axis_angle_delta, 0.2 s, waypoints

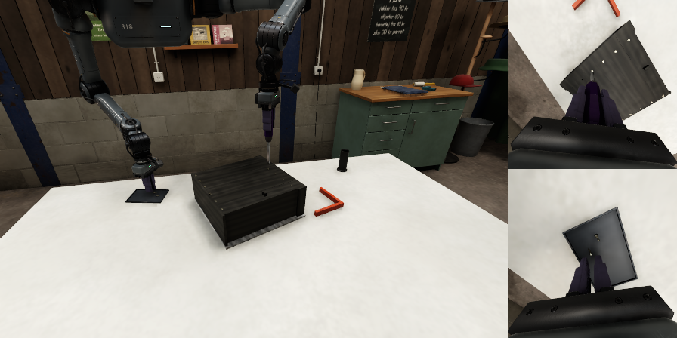R 218 -106 30, 0 0 -100, 84 -54 0, 12. L 390 367 305, 0 0 -100, 79 -62 0, 27. Base. Camera 1208 74 581, -85 24 -46, 28 96 -2

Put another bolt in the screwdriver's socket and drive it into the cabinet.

right position: 0.0 0.0 0.0
left position: 0.0 0.0 0.6; rotation: 0.48 0.61 -0.63 0.1; gripper: 0.0
